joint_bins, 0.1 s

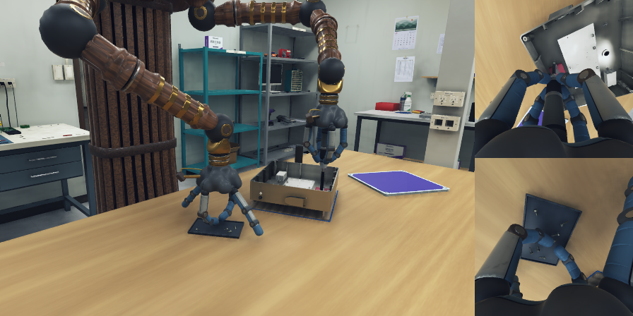R joints 32 72 -125 97 64 -60 -17, 566 -107 773, 0 -1 -100, -10 100 -1, 10, tips 0 -15 163, 146 0 157, 0 15 163, -146 0 157. L joints 39 94 -124 93 92 -56 98, 699 247 934, 0 0 -100, -71 -71 0, 22, tips 0 20 178, 20 -2 177, -4 -22 177, -22 3 177. Torso joints 465. Base. Camera 1220 -706 1198, -67 70 -25, 72 70 1

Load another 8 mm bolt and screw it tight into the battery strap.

128 127 128 127 127 129 127 13 128 128 128 128 128 128 128 128 128 128 128 128 128 128 128 128 128 128 128 9 128 128 128 128 128 128 128 128 128 128 128 128 128 128 128 128
